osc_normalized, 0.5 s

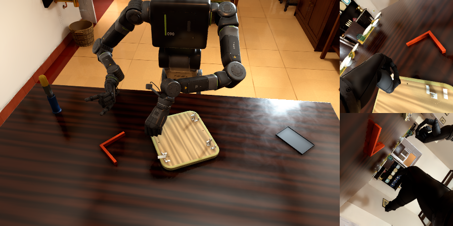R 466 -347 167, 77 -64 -5, 64 77 -8, 71, tips 15 -12 123, 16 105 123, 6 43 74, -10 40 66, -21 39 60. L 543 -69 100, 0 0 -100, -87 50 0, 0, tips 18 -41 106, 20 -51 108, 7 -44 68, -10 -42 60, -21 -40 54. Base. Camera 1298 92 943, -73 -9 -68, -11 99 -1

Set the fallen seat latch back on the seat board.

[0.000, 0.000, 0.000, 0.000, 0.000, 0.000, -0.49, 0.000, 0.000, 0.000, 0.000, 0.000, 0.000, 0.000, 0.000, 0.000, 0.000, 0.000, 0.000, 0.000, 0.000, 0.000, 0.207, 0.142, -0.069, 0.053, -0.194, -0.401, 1.00, -0.004, 0.037, 0.009, -0.006, -0.053, 0.009, -0.004, -0.005, 0.026, 0.000, 0.010, 0.030, 0.000, 0.003, 0.018, 0.000, 0.000, 0.000]
